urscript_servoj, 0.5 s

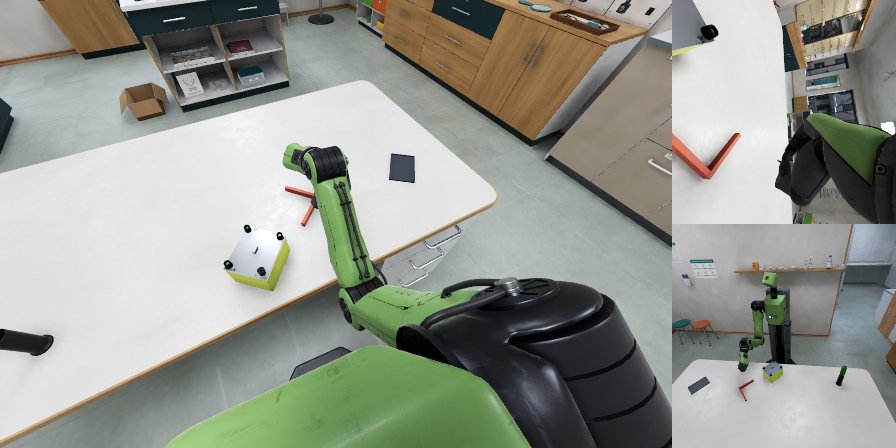R joints 23 -5 109 -75 -60, 628 -146 957, 52 -44 -73, 70 71 7, 0, tips 18 40 106, 19 54 107, 6 44 69, -10 41 61. Torso joints 691. Base. Head -22 56. Camera 117 -26 1435, 52 -21 -83, -38 -93 0
servoj([0.4000, -0.0939, 1.9062, -1.3084, -1.0408])
rq_move(255)
set_thumb([0.018, 0.040, 0.106])
set_index([0.019, 0.054, 0.107])
set_middle([0.006, 0.044, 0.069])
set_ring([-0.010, 0.041, 0.061])
set_torso([0.691])
set_base([0.000, 0.000, 0.0000])
set_head([-0.3853, 0.9772])

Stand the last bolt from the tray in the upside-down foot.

servoj([0.4007, -0.0926, 1.9033, -1.3077, -1.0452])
set_thumb([0.018, 0.040, 0.105])
set_index([0.019, 0.053, 0.106])
set_base([-0.114, -0.017, 0.2995])
set_head([-0.3847, 0.9745])
